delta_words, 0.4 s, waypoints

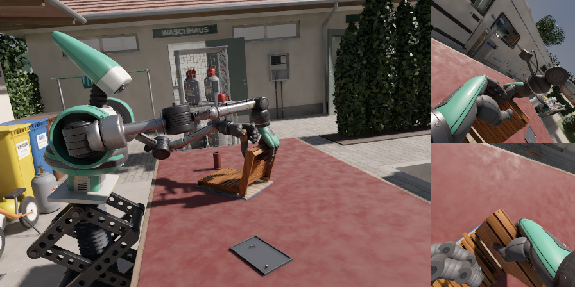R 158 338 1158, -43 86 26, 83 49 -27, 0, tips 29 42 123, 20 51 124, 5 47 125, -12 42 119, -27 84 110. L 116 253 1212, 7 15 -99, -100 -5 -8, 29, tips 17 -23 125, 21 -67 125, 4 -67 125, -12 -68 121, -28 -70 110. Base. Camera 481, -2 22 97, 100 9 0

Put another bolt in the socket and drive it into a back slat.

R right 1 away 1 tipaway 0t494539476i500478489m500489493r500500500l500501500 L down 1 near 2 tipnear 1 close 3t498497500i500500500m500500500l501499500 B500500500
